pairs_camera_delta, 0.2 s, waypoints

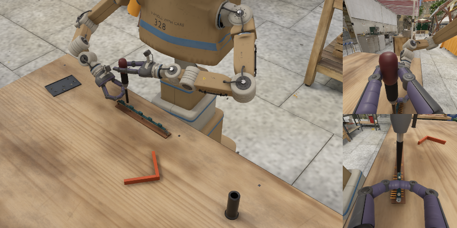R -220 -69 1755, 65 75 -10, -67 50 -55, 0, tips 0 -7 129, 0 4 129. L -197 -205 1635, -89 -22 39, 44 -63 65, 15, tips 0 -7 151, 0 -38 157. Base. Camera 1178, -1 -74 -67

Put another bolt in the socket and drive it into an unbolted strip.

R: position x=+0 y=+0 z=+0 thumb thumb_x=+0 thumb_y=+1 thumb_z=-1 index index_x=+0 index_y=-3 index_z=-3 | L: position x=+1 y=+5 z=+2 rotation rx=-0.1 ry=+0.0 rz=+0.0 grip=-15 thumb thumb_x=+4 thumb_y=-50 thumb_z=-40 index index_x=-4 index_y=+64 index_z=-18
